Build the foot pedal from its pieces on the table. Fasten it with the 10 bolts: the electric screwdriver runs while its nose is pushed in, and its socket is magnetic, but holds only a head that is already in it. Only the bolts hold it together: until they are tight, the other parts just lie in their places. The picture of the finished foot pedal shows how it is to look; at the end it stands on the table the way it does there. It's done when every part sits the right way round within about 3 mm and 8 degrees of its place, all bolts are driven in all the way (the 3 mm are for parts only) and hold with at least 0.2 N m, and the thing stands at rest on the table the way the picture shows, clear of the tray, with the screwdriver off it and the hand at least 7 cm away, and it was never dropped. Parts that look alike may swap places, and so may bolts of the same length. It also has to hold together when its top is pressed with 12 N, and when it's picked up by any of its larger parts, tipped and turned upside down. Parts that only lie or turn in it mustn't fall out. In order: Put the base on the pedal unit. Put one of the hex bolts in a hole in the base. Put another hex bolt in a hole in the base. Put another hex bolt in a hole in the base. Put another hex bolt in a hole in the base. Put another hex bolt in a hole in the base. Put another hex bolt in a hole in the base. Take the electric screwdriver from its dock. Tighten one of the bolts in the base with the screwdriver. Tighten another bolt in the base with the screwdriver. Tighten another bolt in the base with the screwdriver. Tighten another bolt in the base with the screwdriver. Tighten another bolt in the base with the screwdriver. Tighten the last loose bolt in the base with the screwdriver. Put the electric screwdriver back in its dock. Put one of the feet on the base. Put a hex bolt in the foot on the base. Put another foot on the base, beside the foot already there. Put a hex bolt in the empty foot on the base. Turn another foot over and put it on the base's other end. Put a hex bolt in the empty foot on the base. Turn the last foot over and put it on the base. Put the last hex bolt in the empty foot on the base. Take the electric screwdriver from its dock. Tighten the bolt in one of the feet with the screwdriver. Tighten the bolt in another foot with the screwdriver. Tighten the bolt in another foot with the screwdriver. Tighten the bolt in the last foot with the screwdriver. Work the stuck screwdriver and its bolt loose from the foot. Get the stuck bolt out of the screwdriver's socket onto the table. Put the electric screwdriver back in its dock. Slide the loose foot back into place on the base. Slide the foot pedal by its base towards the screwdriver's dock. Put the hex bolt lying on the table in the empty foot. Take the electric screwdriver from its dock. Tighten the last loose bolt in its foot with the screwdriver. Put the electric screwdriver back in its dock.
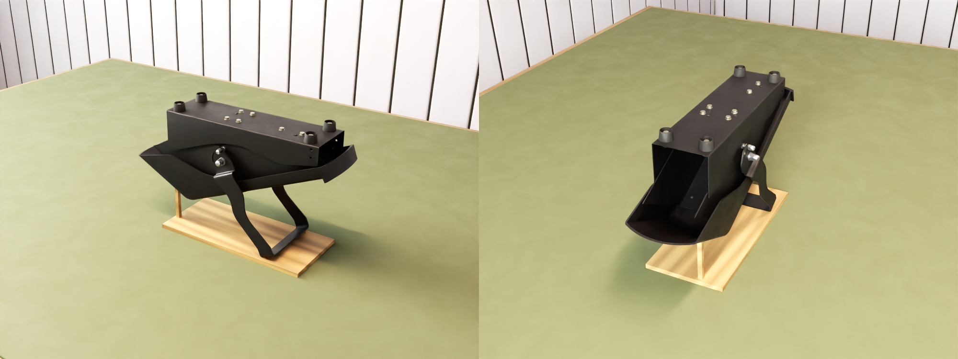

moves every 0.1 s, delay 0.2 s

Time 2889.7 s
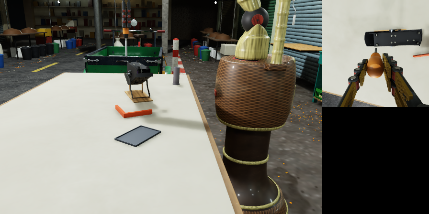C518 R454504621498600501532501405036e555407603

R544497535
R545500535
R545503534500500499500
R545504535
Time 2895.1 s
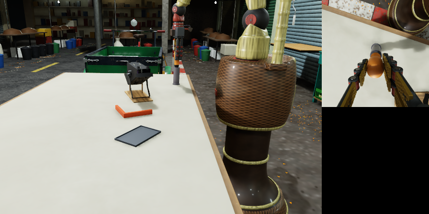C518 R526554674497600500532501405036e580405627

hold
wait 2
R501500499500500500516
hold
hold
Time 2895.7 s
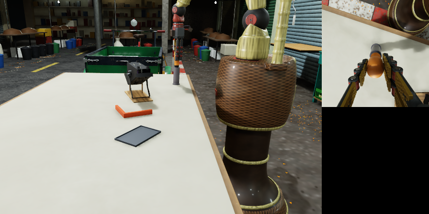C518 R527555674498600500532501405036e579405627

hold
hold
hold
R501496499
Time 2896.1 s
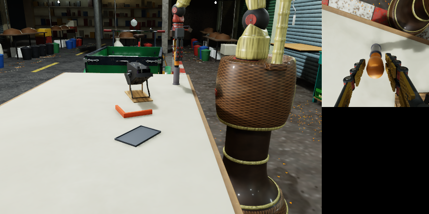C518 R526555674498600500532501405053e579405627

R500489499
R500481499
R500471499
R501468498
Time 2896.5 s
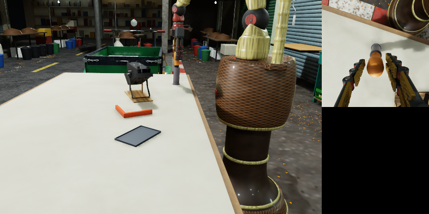C518 R526553674498600500532501405052e580405627

R501472499
R501479499
R500479500
R501477499
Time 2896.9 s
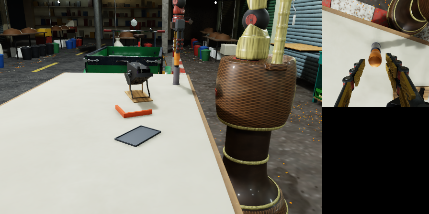C518 R526542674497600500532501405052e585400622

R502477499
R502482499
R502490499
hold
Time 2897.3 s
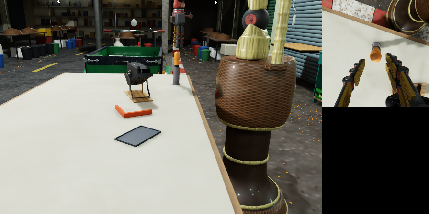C518 R527534674497600500532501405052e589398619

hold
hold
R501498499
hold
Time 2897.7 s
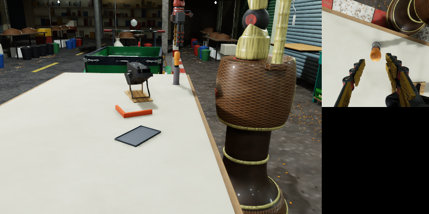C518 R527533674498600500532501405052e590397618

hold
hold
hold
hold
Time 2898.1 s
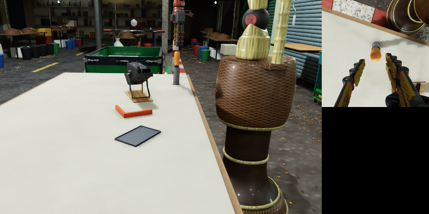C518 R527533674498600500532501405052e590397618

hold
hold
hold
hold
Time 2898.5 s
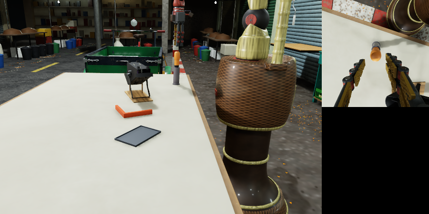C518 R527533674498600500532501405052e590397618

done
